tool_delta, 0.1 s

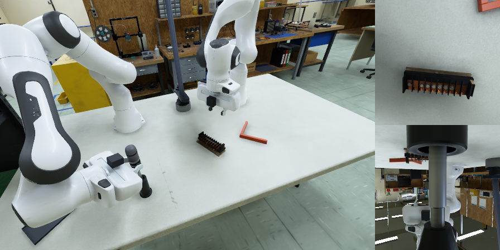R -207 427 392, 64 26 72, -75 0 66, 35. L 102 413 670, 0 100 0, 74 0 -67, 56. Camera 1360, -4 59 81, 100 7 0

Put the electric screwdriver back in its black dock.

R527500507500500500465 L500500500
